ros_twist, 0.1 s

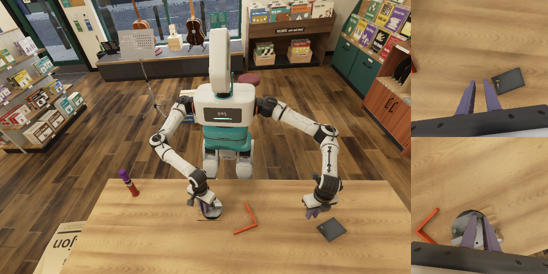R 541 -52 114, 3 0 -100, -40 -92 -1, 16. L 494 451 107, 0 0 -100, -35 94 0, 21. Base. Camera 983 137 1038, -71 -21 -67, -19 98 -10

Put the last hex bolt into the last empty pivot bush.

right_twist: {linear: {x: 0.000, y: -0.022, z: 0.090}, angular: {x: 0.00, y: 0.00, z: 0.00}}
right_gripper: {position: 0.016}
left_twist: {linear: {x: -0.001, y: 0.089, z: -0.060}, angular: {x: 0.00, y: 0.00, z: 0.00}}
left_gripper: {position: 0.021}
cmd_vel: {linear: {x: 0.000, y: 0.000}, angular: {z: 0.00}}
